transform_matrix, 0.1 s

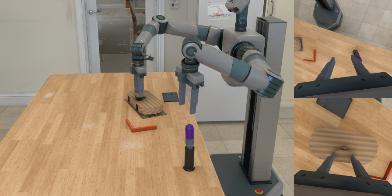R 629 39 852, 0 0 -100, -34 94 0, 66. L 438 632 1011, 0 -17 -98, -46 88 -16, 66. Base. Camera 646 1947 1562, -3 -93 -36, -100 4 -1
right matrix: -0.941 -0.340 -0.003 0.629 -0.340 0.941 0.003 0.039 0.002 0.004 -1.000 0.852; gripper: 0.066
left matrix: -0.889 -0.458 0.004 0.438 -0.451 0.875 -0.173 0.632 0.076 -0.156 -0.985 1.011; gripper: 0.066
base: 0.000 0.000 0.000

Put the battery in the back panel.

right matrix: -0.941 -0.340 -0.003 0.629 -0.340 0.941 0.003 0.038 0.002 0.004 -1.000 0.852; gripper: 0.060
left matrix: -0.872 -0.489 -0.001 0.433 -0.489 0.872 -0.031 0.686 0.016 -0.026 -1.000 1.005
